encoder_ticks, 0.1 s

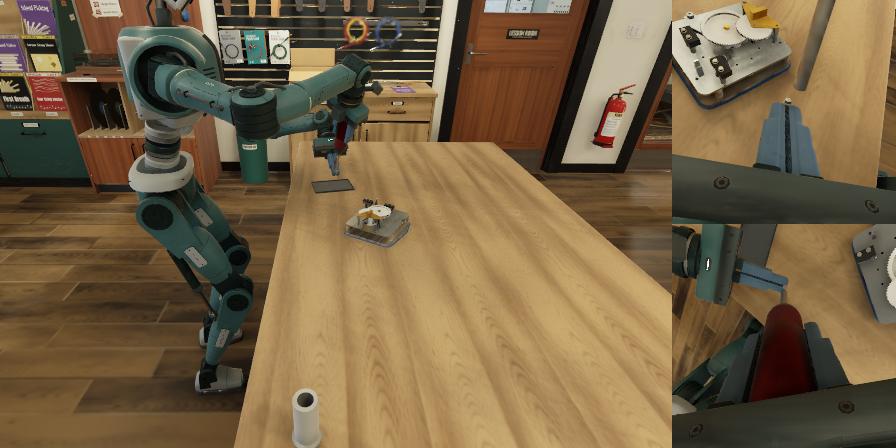R joints 79 57 -72 97 -72 81 6, 476 -208 285, 0 50 -87, 53 -74 -42, 36. L joints 33 1 -34 78 64 -72 123, 481 -109 131, 0 -82 -57, -100 0 0, 2. Torso joints 431. Base. Camera 204 -1240 605, 21 84 -50, 97 -23 1
2949,2702,1229,3154,1233,2964,2121,36,2422,2058,1659,2931,2780,1226,3447,2,431,0,0,2048

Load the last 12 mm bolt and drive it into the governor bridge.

2950,2703,1230,3154,1234,2964,2121,0,2421,2058,1659,2935,2778,1226,3450,0,431,0,0,2048
